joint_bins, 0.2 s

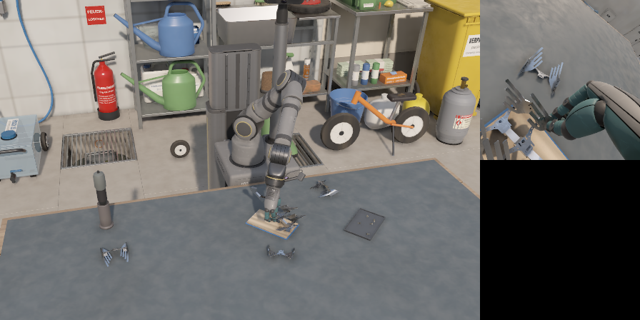R joints -54 37 -68 108 32 39 15, 500 -38 826, -17 14 -98, 75 -63 -22, 0, tips 13 32 105, 18 42 106, 3 43 105. Torso joints 430. Base. Camera 1736 -502 1843, -82 23 -52, 26 96 1

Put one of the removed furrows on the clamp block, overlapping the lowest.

125 123 127 134 129 121 126 0 128 128 128 128 128 128 128 128 128 128 128 128 128
